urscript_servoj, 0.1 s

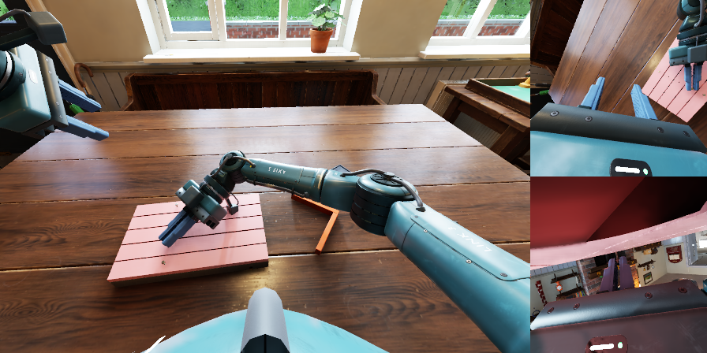R joints 70 -4 -88 59 -40 70 -90, 353 202 60, -66 65 -38, -71 -71 0, 6. L joints 94 76 -63 124 -96 84 -22, 452 298 278, 63 -11 -77, -74 -38 -56, 48. Torso joints 275. Base. Head 0 42. Camera 113 0 449, 74 0 -67, 0 -100 0
servoj([1.2232, -0.0634, -1.5443, 1.0264, -0.6938, 1.2240, -1.5757]) # right
rq_move(241) # right
servoj([1.6449, 1.3240, -1.1001, 2.1660, -1.6821, 1.4604, -0.3771]) # left
rq_move(143) # left
set_torso([0.275])
set_base([0.000, 0.000, 0.0000])
set_head([0.0003, 0.7323])

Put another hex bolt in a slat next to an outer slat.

servoj([1.2190, -0.0662, -1.5456, 1.0193, -0.6958, 1.2258, -1.5807]) # right
rq_move(254) # right
set_base([0.000, 0.000, 0.0001])
set_head([0.0001, 0.7350])
